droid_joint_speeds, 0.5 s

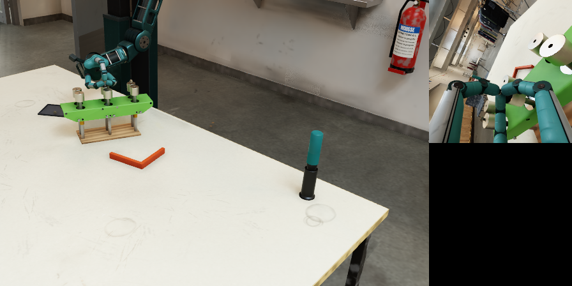R joints 92 18 64 122 -78 74, 290 -473 952, 92 -34 -18, -17 6 -98, 5, tips 0 -11 136, 9 5 136, -9 5 136. Torso joints 675. Base. Camera 1596 -1465 1572, -56 69 -46, 76 65 5

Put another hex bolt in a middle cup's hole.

[0.00, 0.00, 0.00, 0.00, 0.00, 0.00, 0.94, 0.000, -0.009, 0.004, 0.005, 0.007, 0.002, -0.005, 0.007, 0.002, 0.000, 0.000, 0.000, 0.000]
